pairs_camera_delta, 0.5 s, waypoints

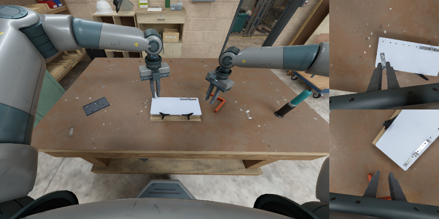R 270 -57 673, -2 64 77, -51 -67 54, 28. L -47 -79 604, -1 64 77, 96 -21 18, 13. Base. Camera 561, 0 -64 -77

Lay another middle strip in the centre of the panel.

R: position x=+120 y=+37 z=-18 rotation rx=+0.1 ry=-14.8 rz=-18.8 | L: position x=+10 y=-26 z=+47 rotation rx=+0.3 ry=-28.8 rz=-35.3 grip=-3 | base forward=+0 left=+0 turn_left=+0.0
